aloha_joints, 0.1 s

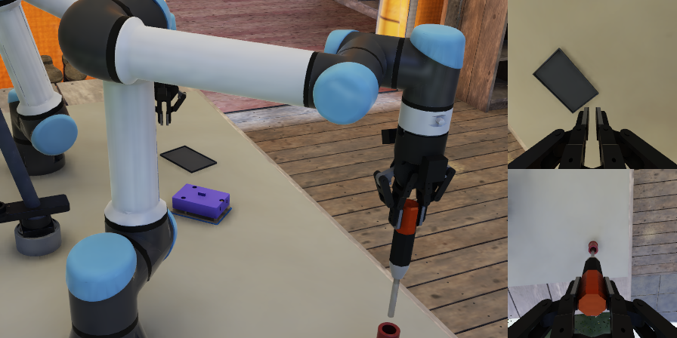R joints -42 -1 92 91 90 -126, 509 -643 340, -1 0 -100, 99 -10 -1, 32. L joints -10 -14 135 122 90 60, 412 343 130, 1 -1 -100, -94 34 -1, 10. Camera -117 -1371 876, 39 80 -45, 91 -41 4
[-0.170, -0.239, 2.362, 2.126, 1.565, 1.053, 0.12, -0.729, -0.017, 1.605, 1.580, 1.573, -2.199, 0.38]

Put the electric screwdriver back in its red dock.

[-0.170, -0.239, 2.363, 2.126, 1.565, 1.052, 0.12, -0.729, -0.016, 1.626, 1.601, 1.573, -2.199, 0.27]
